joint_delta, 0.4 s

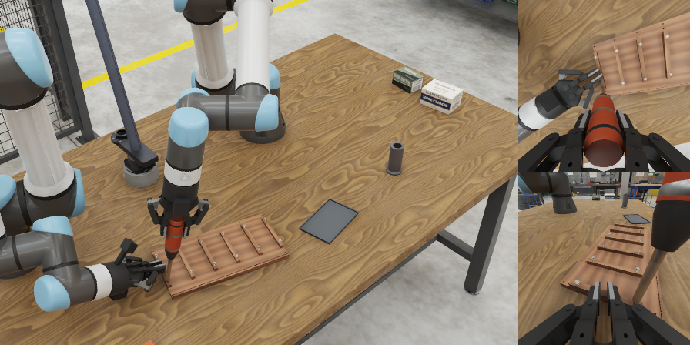R joints -22 12 148 117 36 41, 367 -187 41, -6 90 -43, 100 7 0, 10. L joints 41 24 85 112 78 12, 428 -149 193, -10 -18 -98, 49 85 -21, 38. Camera 1312 -627 1140, -60 49 -63, 65 76 -2

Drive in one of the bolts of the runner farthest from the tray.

R503505502516504511501 L517511479486524516462
